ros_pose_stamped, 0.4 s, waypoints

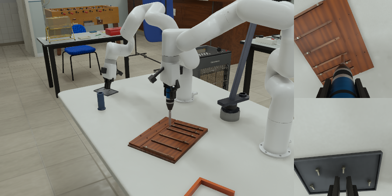R 409 -711 46, 23 5 -97, -21 98 0, 10. L 360 -27 213, 0 -2 -100, 0 -100 2, 37. Camera 1018 978 688, -44 -81 -39, -88 48 -3
right_pose: {position: {x: 0.4086, y: -0.7114, z: 0.0464}, orientation: {x: -0.103, y: 0.987, z: 0.011, w: 0.119}}
right_gripper: {position: 0.0100}
left_pose: {position: {x: 0.3599, y: -0.0266, z: 0.2127}, orientation: {x: 1.000, y: -0.001, z: 0.000, w: 0.008}}
left_gripper: {position: 0.0372}

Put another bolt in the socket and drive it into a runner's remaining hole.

left_pose: {position: {x: 0.3580, y: -0.0283, z: 0.2120}, orientation: {x: 1.000, y: -0.001, z: 0.000, w: 0.008}}
left_gripper: {position: 0.0275}
